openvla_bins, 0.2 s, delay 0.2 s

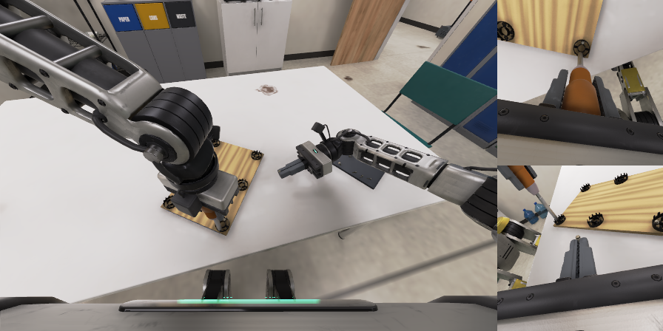R 101 22 488, -90 43 3, -26 -59 76, 2. L -76 89 335, 0 62 79, 92 31 -24, 37. Base. Head 0 52. Camera 463, 0 -62 -79

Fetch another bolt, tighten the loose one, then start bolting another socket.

125 129 129 135 121 131 0 128 128 128 128 128 128 62 128 128 128 128 128
